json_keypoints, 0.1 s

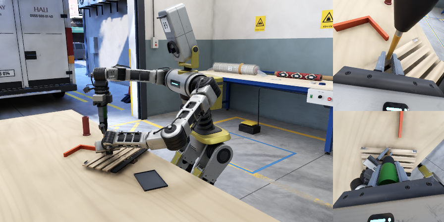R 474 -21 958, 0 1 -100, -50 -87 -1, 37. L 474 -17 795, 1 -83 -55, -100 0 -1, 18. Base. Camera 666 1272 1306, -36 -90 -24, -93 37 -1
{"right": {"points": [473.2, -21.4, 1077.6, 488.1, 4.1, 957.8, 459.4, -45.4, 957.4]}, "left": {"points": [473.6, 82.8, 861.7, 455.7, -17.3, 795.2, 493.3, -17.1, 795.5]}, "base": [0.0, 0.0, 0.000]}

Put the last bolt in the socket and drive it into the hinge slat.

{"right": {"points": [473.6, -21.6, 1071.6, 478.8, -12.1, 951.7, 468.8, -29.4, 951.5]}, "left": {"points": [473.3, 82.5, 857.8, 454.9, -17.0, 790.4, 492.6, -16.9, 790.6]}}
